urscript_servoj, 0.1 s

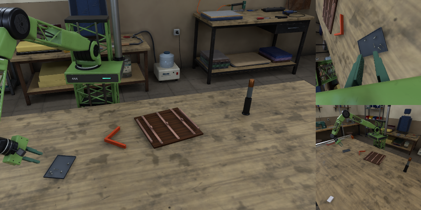R joints 12 59 87 30 70 75, 854 -59 96, -38 56 -73, 83 -13 -54, 26. Torso joints 700. Base. Camera 1745 447 874, -87 1 -50, 2 100 -1
servoj([0.2154, 1.0348, 1.5252, 0.5185, 1.2211, 1.3168])
rq_move(191)
set_torso([0.700])
set_base([0.000, 0.000, 0.0000])

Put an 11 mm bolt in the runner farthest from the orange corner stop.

servoj([0.1910, 1.0925, 1.4321, 0.4690, 1.4154, 1.1042])
set_base([0.000, 0.000, 0.0001])
